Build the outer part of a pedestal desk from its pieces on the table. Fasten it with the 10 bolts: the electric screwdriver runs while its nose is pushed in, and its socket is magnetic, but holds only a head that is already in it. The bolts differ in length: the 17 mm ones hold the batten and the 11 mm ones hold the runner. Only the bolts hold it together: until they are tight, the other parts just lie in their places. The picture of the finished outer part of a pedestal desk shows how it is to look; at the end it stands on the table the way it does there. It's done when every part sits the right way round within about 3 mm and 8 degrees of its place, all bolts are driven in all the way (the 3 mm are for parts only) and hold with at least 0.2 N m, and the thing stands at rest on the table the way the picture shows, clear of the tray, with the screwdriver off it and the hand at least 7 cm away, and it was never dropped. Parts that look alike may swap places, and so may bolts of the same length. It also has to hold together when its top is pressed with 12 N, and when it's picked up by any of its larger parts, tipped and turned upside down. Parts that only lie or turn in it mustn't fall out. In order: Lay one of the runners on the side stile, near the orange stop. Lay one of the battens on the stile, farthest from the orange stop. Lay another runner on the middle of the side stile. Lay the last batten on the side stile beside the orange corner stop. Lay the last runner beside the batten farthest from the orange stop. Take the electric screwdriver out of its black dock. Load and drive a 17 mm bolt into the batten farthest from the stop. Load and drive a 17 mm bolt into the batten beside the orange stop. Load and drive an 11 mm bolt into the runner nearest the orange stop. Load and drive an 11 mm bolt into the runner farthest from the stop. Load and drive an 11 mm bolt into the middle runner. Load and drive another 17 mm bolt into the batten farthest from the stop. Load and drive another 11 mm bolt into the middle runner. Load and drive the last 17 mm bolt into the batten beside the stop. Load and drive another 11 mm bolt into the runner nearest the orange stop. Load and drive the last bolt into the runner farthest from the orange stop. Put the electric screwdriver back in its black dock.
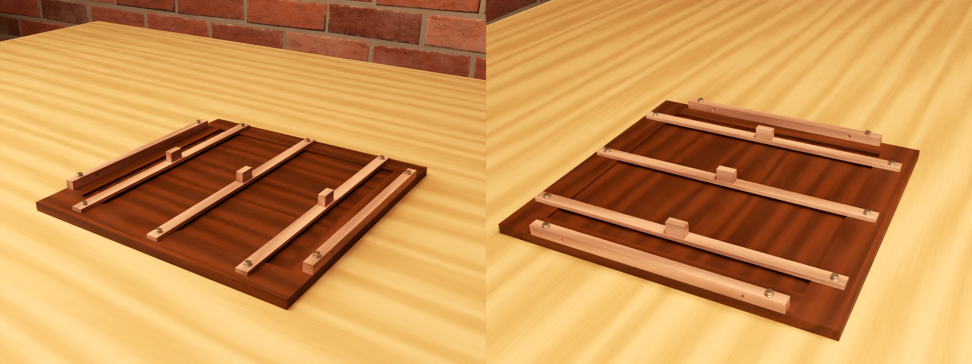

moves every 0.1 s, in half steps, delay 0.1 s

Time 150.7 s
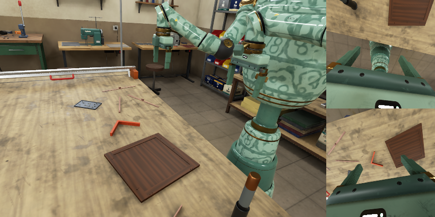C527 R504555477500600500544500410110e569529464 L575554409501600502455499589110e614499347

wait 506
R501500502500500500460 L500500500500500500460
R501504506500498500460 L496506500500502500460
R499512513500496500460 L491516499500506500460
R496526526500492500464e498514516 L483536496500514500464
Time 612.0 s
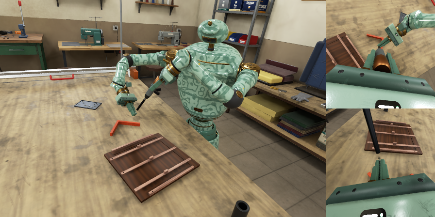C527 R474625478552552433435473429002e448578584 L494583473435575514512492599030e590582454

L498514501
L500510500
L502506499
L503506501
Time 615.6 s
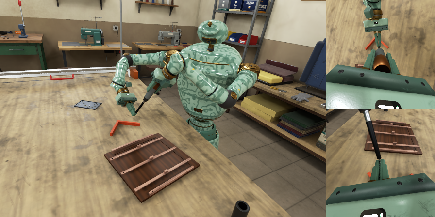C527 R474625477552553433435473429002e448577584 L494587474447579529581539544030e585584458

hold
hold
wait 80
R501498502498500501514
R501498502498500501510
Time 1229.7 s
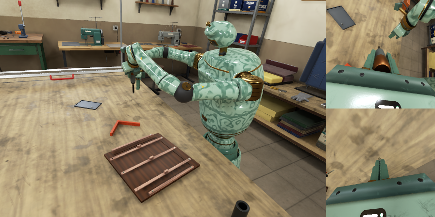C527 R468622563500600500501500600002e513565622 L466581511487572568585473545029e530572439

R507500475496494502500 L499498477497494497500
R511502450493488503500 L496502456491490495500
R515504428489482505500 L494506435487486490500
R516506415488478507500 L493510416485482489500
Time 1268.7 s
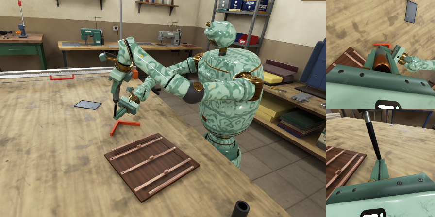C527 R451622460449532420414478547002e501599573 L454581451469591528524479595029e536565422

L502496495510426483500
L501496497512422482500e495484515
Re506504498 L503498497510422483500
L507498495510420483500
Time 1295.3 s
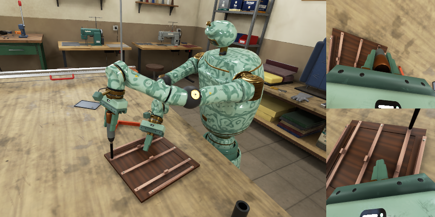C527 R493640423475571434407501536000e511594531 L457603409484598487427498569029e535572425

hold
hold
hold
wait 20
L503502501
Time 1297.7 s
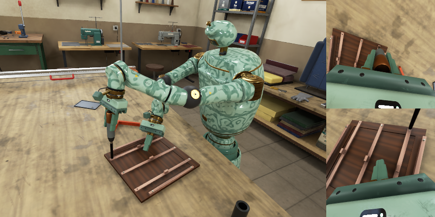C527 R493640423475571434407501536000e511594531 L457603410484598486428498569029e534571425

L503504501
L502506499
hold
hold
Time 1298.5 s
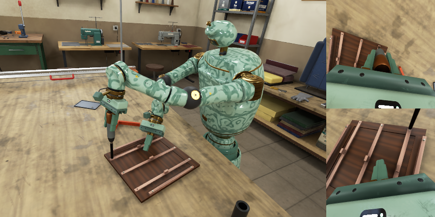C527 R493640423475571434407501536000e511594531 L457604410484598486428498569029e535572425

hold
R501496502 L502506499
hold
R502508499
R502522499
R502522499 L500506500
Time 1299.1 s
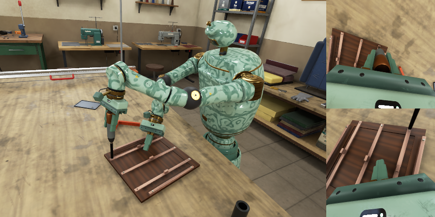C527 R493640423475571434407501536000e511595531 L457604410484598486428498569029e535572425

R500512500
R500504500
L502506499
hold
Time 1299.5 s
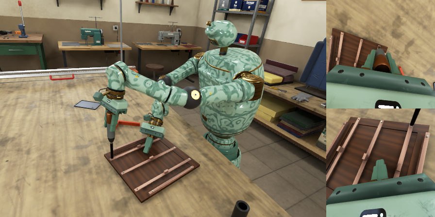C527 R494643423475570433407501536000e512596531 L457604410484598486428498569029e535572425

hold
hold
L500506500
hold
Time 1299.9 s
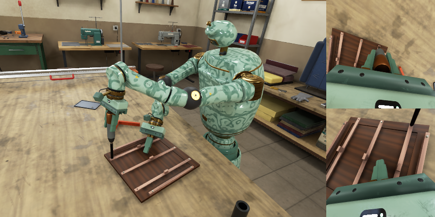C527 R494643423475570433407501536000e512596531 L457604410484598486428498569029e535573425

L502506499
hold
hold
hold
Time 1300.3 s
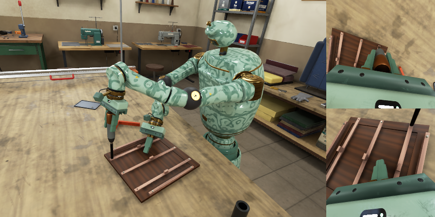C527 R494643423475570433407501536000e512596531 L457604410484598486428498569029e535573425

L500508500
hold
hold
hold
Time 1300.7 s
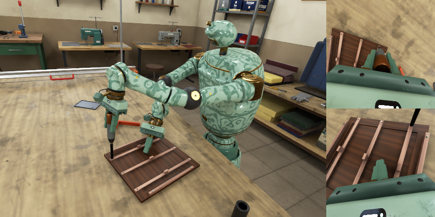C527 R494643423475570433407501536000e512596531 L457605410484598486427498569029e535573425

hold
hold
L502508499
hold
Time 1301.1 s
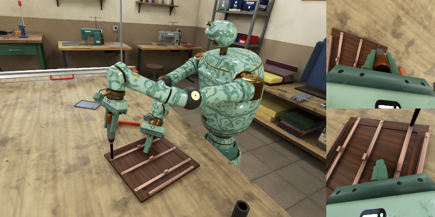C527 R494643423475570433407501536000e512596531 L457605410484598486428498569029e535573425

hold
hold
hold
hold
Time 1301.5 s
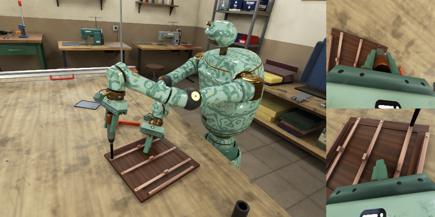C527 R494643423475570433407501536000e512596531 L457605410484598486428498569029e535573425

hold
hold
L500508500
hold
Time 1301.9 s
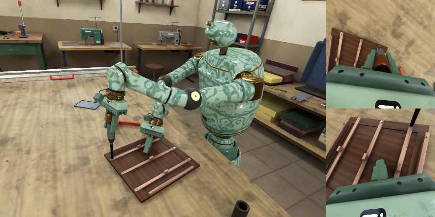C527 R494643423475570433407501536000e512596531 L457605410484598486428498569029e535573425

hold
hold
hold
L502508499
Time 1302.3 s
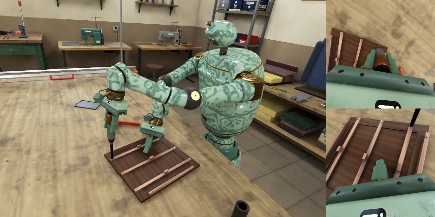C527 R494643423475570433407501536000e512596531 L457605410484598486427498569029e535573425

hold
hold
hold
hold
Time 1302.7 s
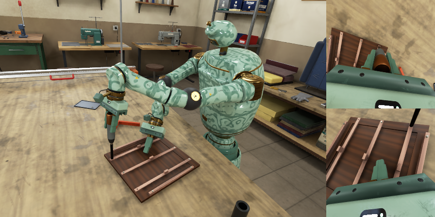C527 R494643423475570433407501536000e512596531 L457605410484598486427498569030e535573425

hold
hold
hold
hold
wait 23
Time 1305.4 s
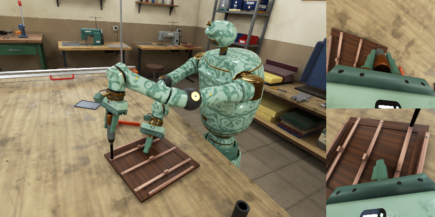C527 R494643423475570433407501536000e512596531 L457605410484598486428498569030e535573425

hold
hold
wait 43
L502504499
L500498500
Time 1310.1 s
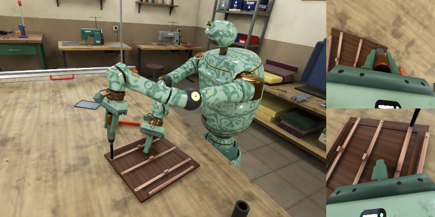C527 R494643423475570433407501536000e512596531 L457605410484598486428498569030e535573425

L500490500
L500482500
L501472502
L500466504
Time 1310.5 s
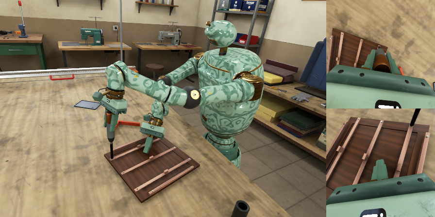C527 R493643423475570433407501536000e512596531 L457603409485598486427498569030e534572425

R501500502 L498470512500508500500
R501490502 L498468527500526500500
R499476509501502497500 L497464545500544500500
R499460524502510488500 L496462562500556500500
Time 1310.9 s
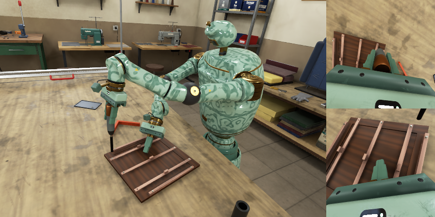C527 R493642423475571434407501536000e512596531 L456596414483598489438498578030e534568427

R495456545501520478500 L495464574500562500500
R492464569504532468500 L493470577500564500500
R487474586505540461500 L496472571500562500500
R485484593506546458500 L497474564500554500500
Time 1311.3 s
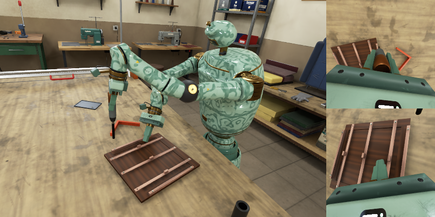C527 R492634434477576440417517553000e506593539 L455590429479598498480498598030e532567431

R486490595507548460514 L499478555500546500500
R486488595508548462510 L500484541500536500500
R486486595508550462500 L501486532500528500500
R488486594509550464500 L500488522500518500500
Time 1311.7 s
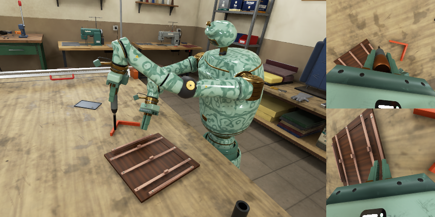C527 R488631455481585451448534578010e500591553 L454586440480598504512498599030e531565435

R491488595512552467500 L501490513500510500500
R491490597513552469500
R494492598511554469500
R493492601512556471500
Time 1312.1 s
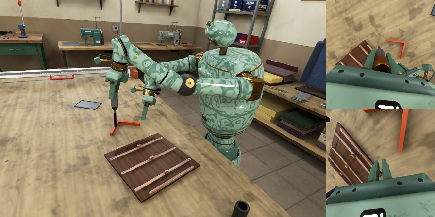C527 R485629476486592463491536593010e497586567 L454584443480598506519498598030e531563437

R491490602515556474500
R489486598514554477500
R489484598514556477500
R488486601515558479500
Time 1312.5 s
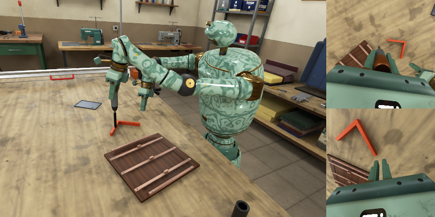C527 R482626497491597476536525590010e496579581 L454585442480598506519498598030e531563437

R489488598516556482500
R490486593517554484500
R490486585516550487500
R493488575513544490500
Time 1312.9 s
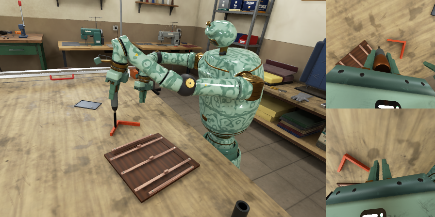C527 R479624518496599490572510569010e498571593 L454585443480598506519498598030e531564437

R494492563512536493500
R495494550511528495500
R496496536507522497500
R499496524506514498500
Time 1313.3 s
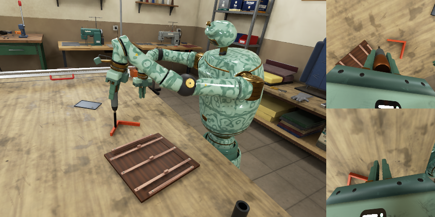C527 R478622531499600498587502549010e500566600 L454585442480598506519498598030e531564437

R502496514504508498500
hold
R501498502
hold
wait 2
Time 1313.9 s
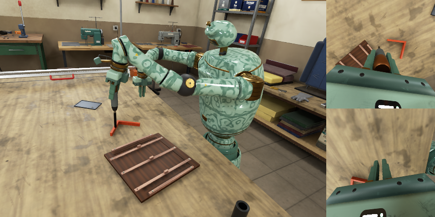C527 R477622533500600500590500545010e501565602 L454585442480598506519498598030e531564437

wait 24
B500499502
B499496509
B499490521
B498485534
B498480545
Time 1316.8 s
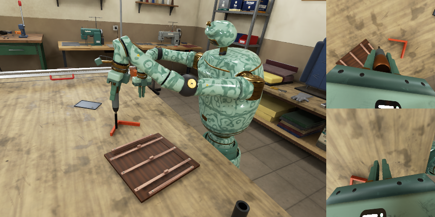C527 R477622531500600500588500547010e498565600 L456585439480598505516498599030e533564437

B498475555
B497471563
B497468570
B497467574
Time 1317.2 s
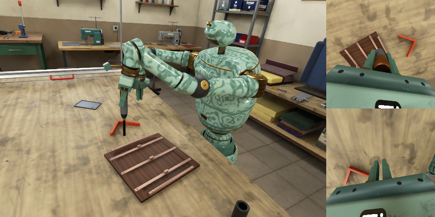C527 R475622519500600500579500561010e485565590 L469585425480598502500498600030e545564435

B497466575
B497466575
B497467573
B498469567
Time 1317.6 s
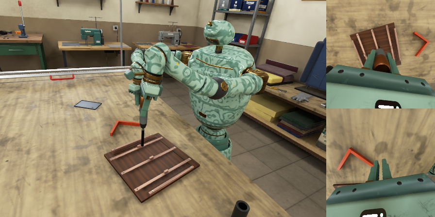C527 R475622501500600500563500577010e469565573 L491585408480598497477498597030e563564435

B498472561
B497476552
B498481541
B499486530
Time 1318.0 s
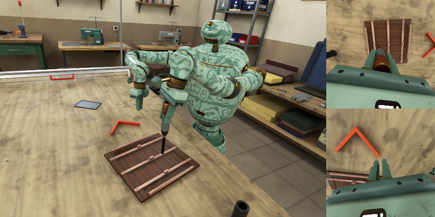C527 R479622487500600500548500588010e459565557 L511585399481598493459498591030e577564439

B499492518
hold
hold
hold
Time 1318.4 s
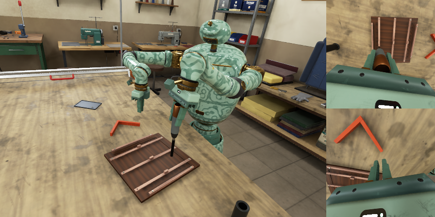C527 R480622482500600500542500591010e456565551 L518585397481598492454498589030e582564440

hold
hold
hold
hold
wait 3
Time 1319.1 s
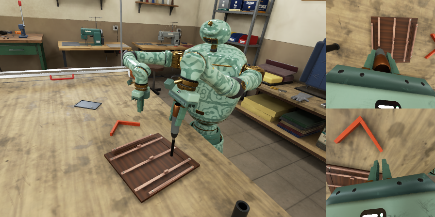C527 R480622483500600500543500590010e456565551 L518585397481598492454498589030e582564440

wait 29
R499498503 L500496504
R490500507 L492496512500502500500
R474502515 L486494517
R453506528 L485494515500502500500
R436508538 L489496511
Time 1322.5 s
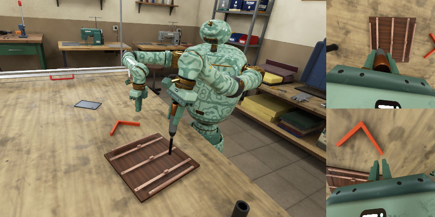C527 R476622485500600500543500590010e456565553 L516584399481598492455498589030e580563441

R426510545 L494496507
R420510547
R420510547
R417510546500502500500
